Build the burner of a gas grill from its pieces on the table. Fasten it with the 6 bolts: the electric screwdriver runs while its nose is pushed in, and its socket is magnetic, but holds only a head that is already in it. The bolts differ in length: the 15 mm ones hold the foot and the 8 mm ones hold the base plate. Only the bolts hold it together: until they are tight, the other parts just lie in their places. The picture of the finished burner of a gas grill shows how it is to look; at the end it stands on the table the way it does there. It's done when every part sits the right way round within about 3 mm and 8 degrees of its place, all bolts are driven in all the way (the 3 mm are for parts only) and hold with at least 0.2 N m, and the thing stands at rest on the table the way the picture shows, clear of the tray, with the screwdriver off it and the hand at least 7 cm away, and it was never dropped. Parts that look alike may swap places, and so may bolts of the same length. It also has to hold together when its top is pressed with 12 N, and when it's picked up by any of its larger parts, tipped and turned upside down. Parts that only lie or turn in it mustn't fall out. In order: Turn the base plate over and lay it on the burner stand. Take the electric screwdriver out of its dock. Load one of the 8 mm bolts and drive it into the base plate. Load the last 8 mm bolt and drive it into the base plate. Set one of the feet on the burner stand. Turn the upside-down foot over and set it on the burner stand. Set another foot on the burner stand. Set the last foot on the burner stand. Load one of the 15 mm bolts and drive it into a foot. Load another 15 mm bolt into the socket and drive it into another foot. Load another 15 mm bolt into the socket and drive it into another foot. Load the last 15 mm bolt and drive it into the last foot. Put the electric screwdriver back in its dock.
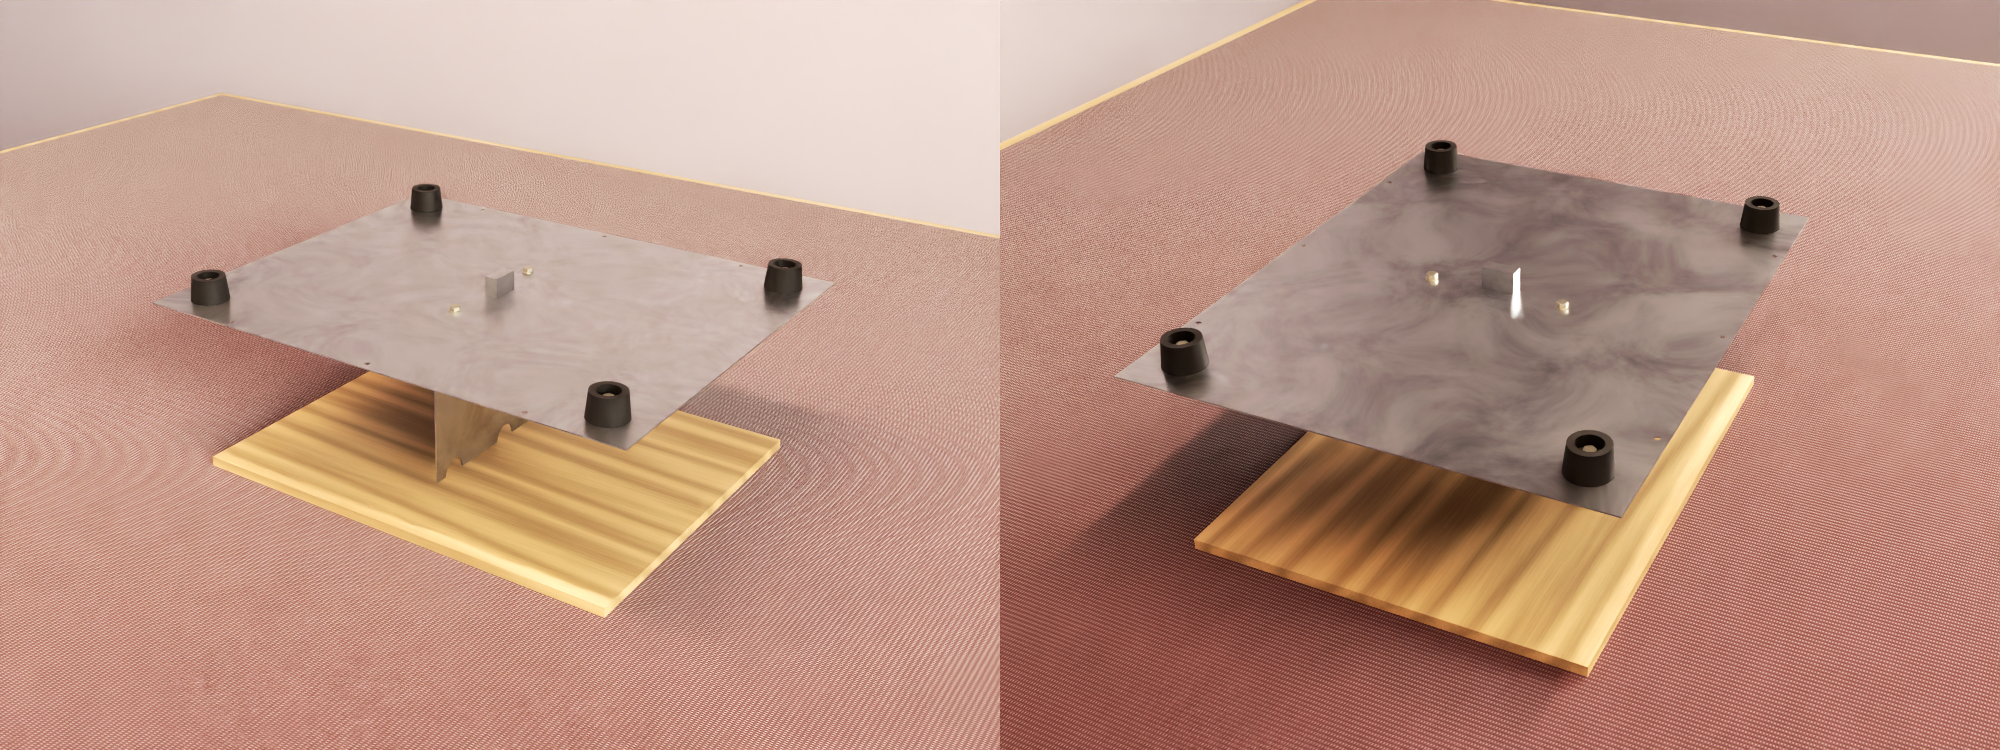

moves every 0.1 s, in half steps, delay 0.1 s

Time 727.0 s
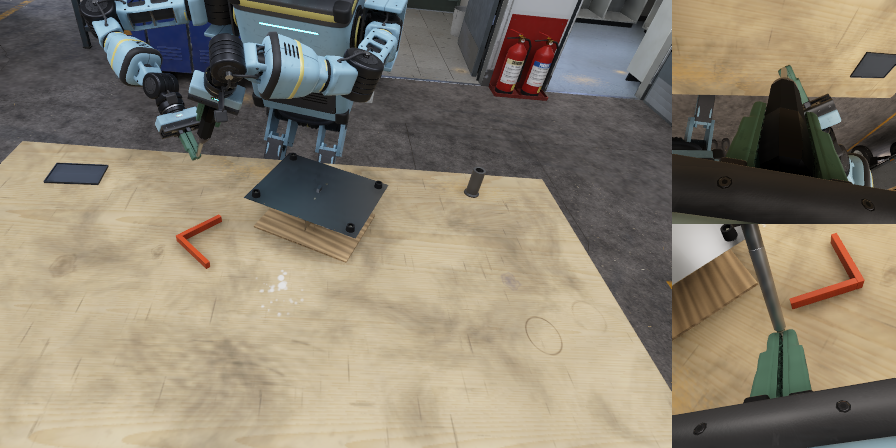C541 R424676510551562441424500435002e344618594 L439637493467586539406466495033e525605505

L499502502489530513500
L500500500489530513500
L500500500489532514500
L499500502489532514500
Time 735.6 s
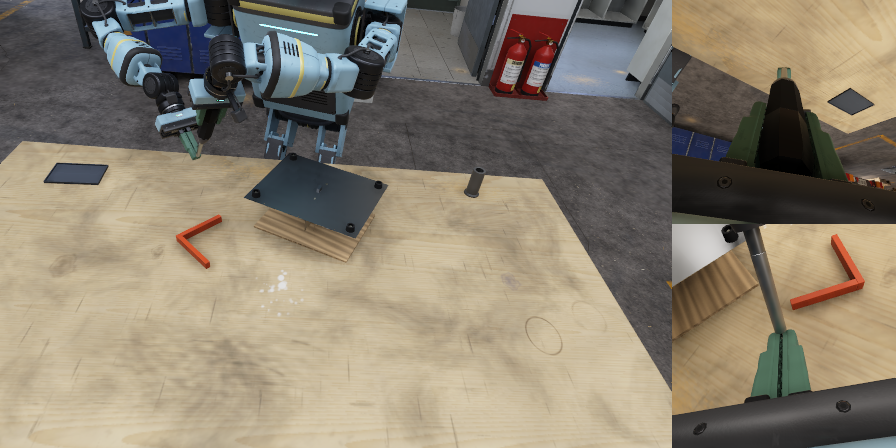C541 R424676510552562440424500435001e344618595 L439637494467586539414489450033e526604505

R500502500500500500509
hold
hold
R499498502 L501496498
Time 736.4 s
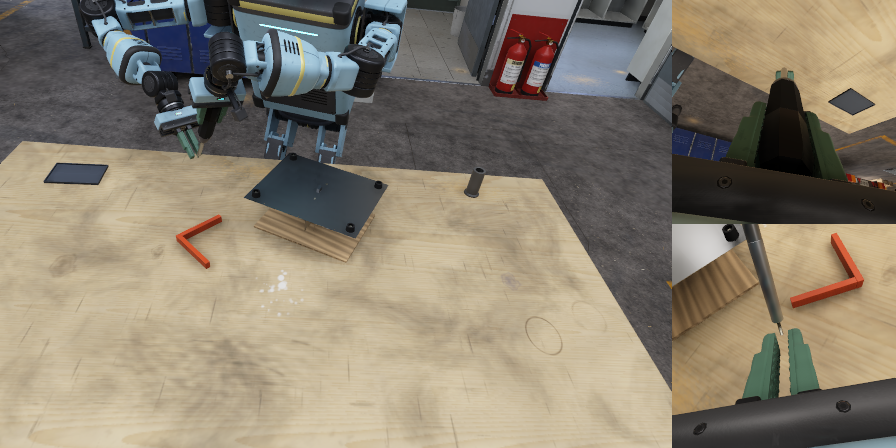C541 R423674511551562441424500435010e344617596 L440636493468586539413490451033e525603505

R489472513513500511500 L538474467490512497500
R494468508519500516500 L548476461488518497500
R497468505523500520500e508458466 L555480456487522496500
R502468501525500521500 L558482455484524497500
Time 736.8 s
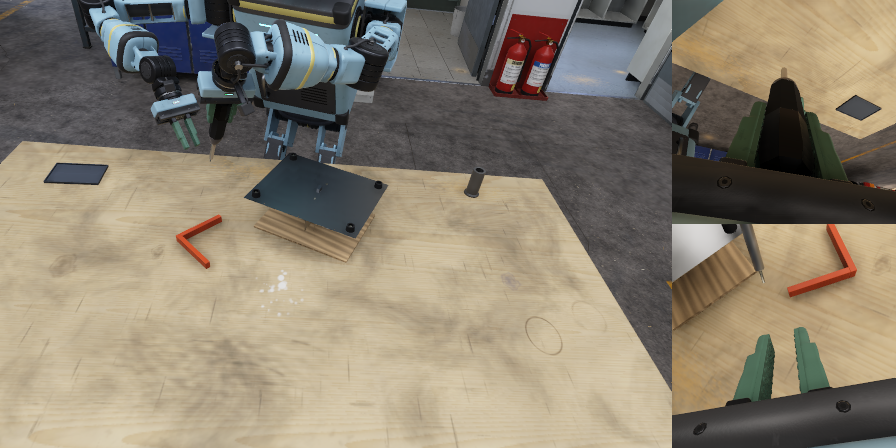C541 R421668514545573448424501435020e343612596 L449631485474590535408488462033e527599505

R500468500526500524500 L561484456482526496500
R500470500528500525500 L563486457483526494500e522478500
R500468500528500525500 L562486459485526495500
R500468500528500525500 L564488460485526495500
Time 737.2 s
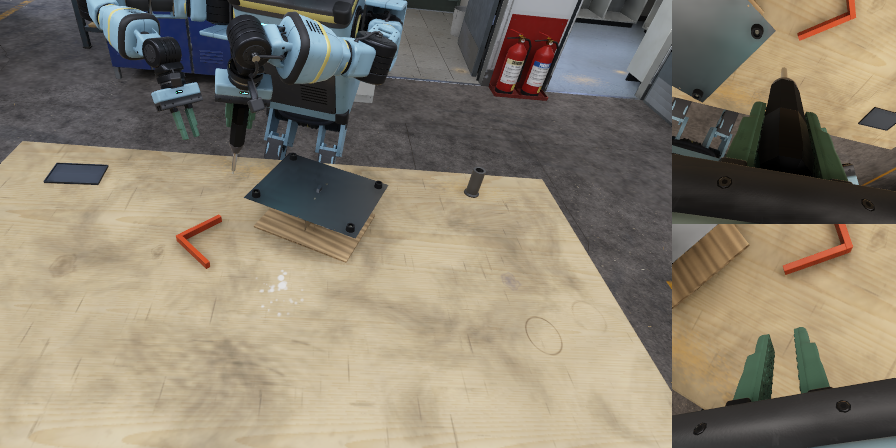C541 R421661514531588464424500435020e347603585 L462628476484595527402489482033e531595505

R500470500529500523500 L566490461483526494500
R500468500527500522500 L566488461482526496500
R502468501526500524500 L567490464482526496500e542484500
R502470501524500523500e542462451 L568490466483526494500
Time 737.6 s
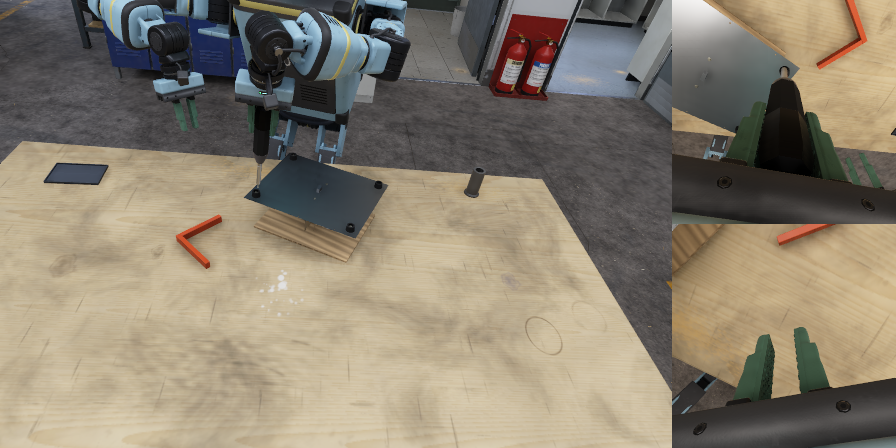C541 R421655514515597483424500435020e353594574 L476626467492598517400491503033e538592504

R500472500522500519500 L569490464483524494500
R498486504520500514500 L565500467487522494500
R499484497511500510500 L553488473487520496500
R500492500505500507500 L543492481490516497500
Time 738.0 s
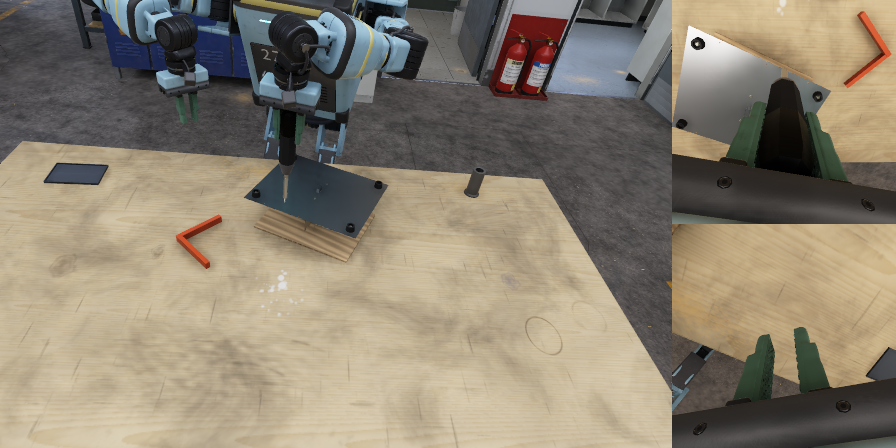C541 R421649514502600498424500435020e361588565 L490625460498600506402497521033e548590504

L528496489495510497500
L514496494496506498500
L505496498e508492502
Re499500502
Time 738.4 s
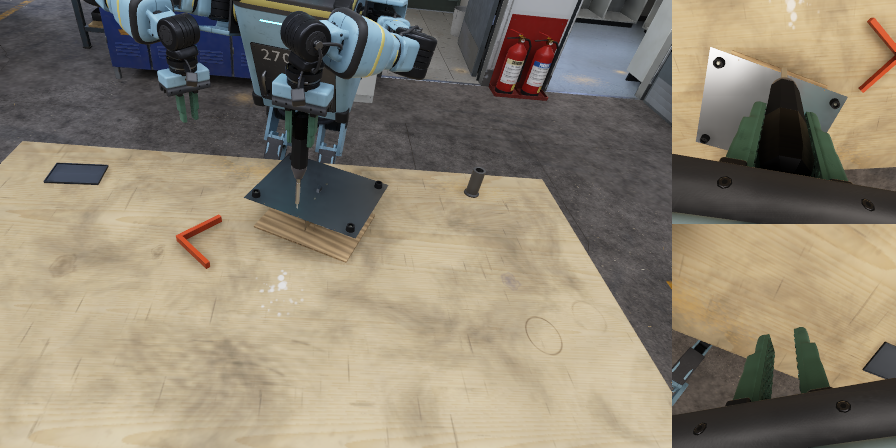C541 R422649514500600500424500435020e363587563 L496625457500600502404500529033e553590504

Le502498501
Re501490503
Le500514496
Re501486503
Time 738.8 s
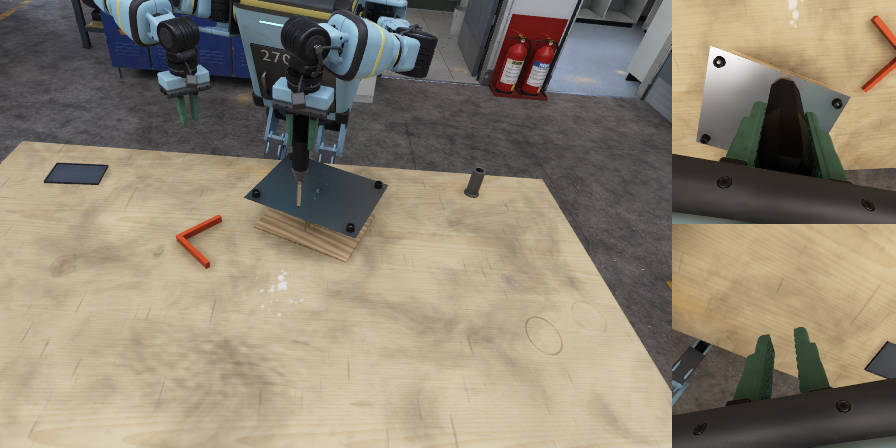C541 R421649514500600500424500435020e363588563 L496625457500600502404500528033e553590505

hold
hold
R499506502
L500502500
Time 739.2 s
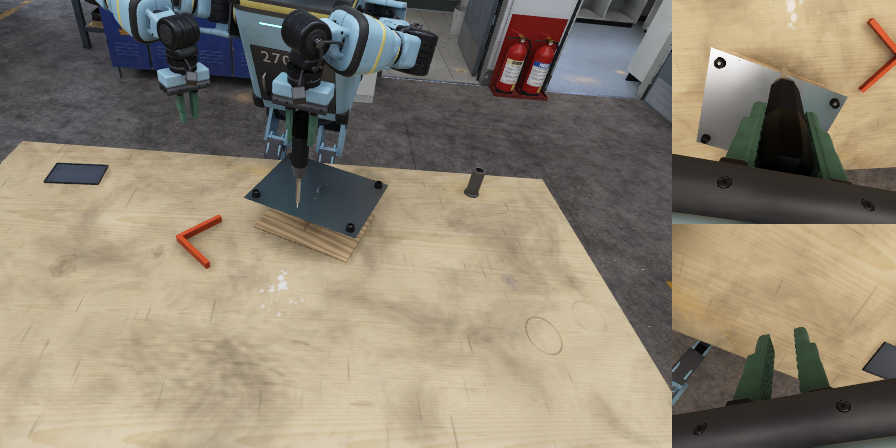C541 R421649514500600500424500435020e363586563 L496624457500600502404500528033e553588505

hold
hold
hold
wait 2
B493502507
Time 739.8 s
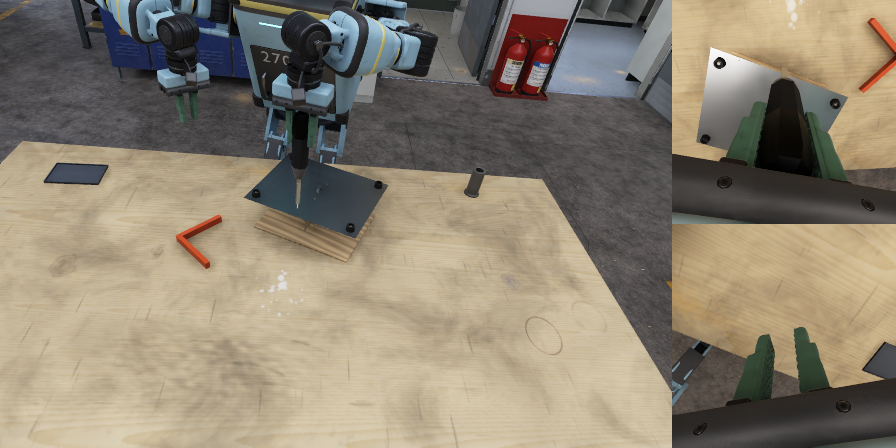C541 R421649514500600500424500435020e363587563 L496625457500600502404500528033e553589505

B480504519
B464506533
B452508543
B445510550
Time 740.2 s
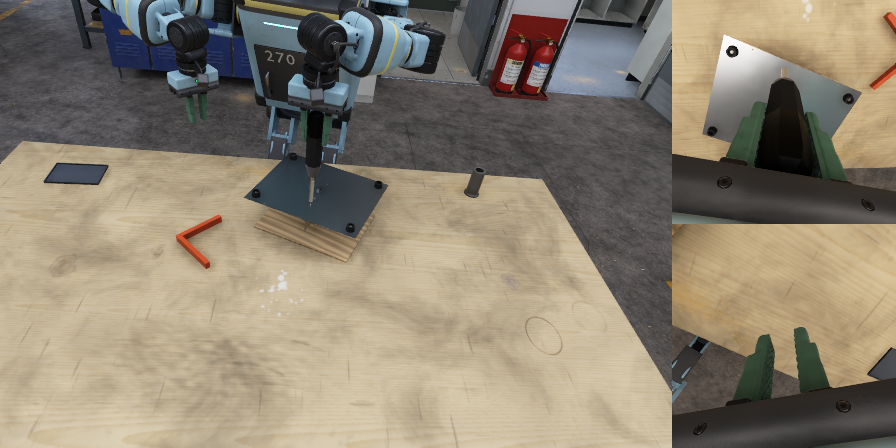C541 R432649518500600500429500430020e373587565 L511625467500600502402500522033e568589523

B444510552
B448509549
B457508540
B469506529
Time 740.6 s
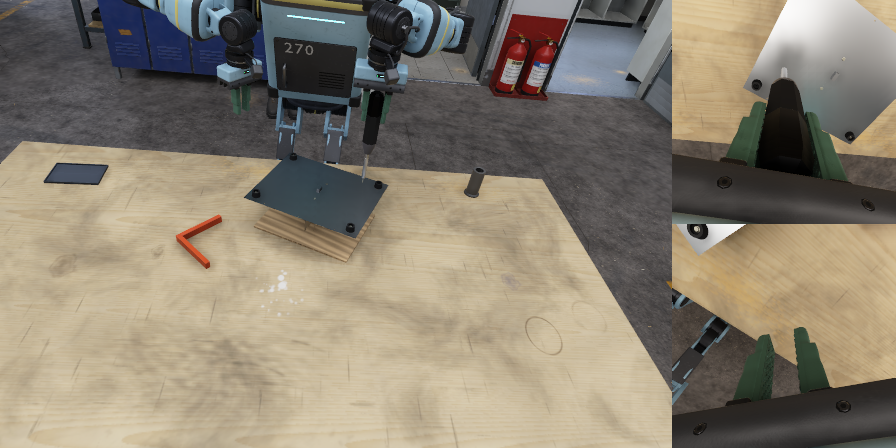C541 R455649532500600500439500421020e387587569 L539625492499600501400499508033e586589550

B483503516
hold
hold
hold
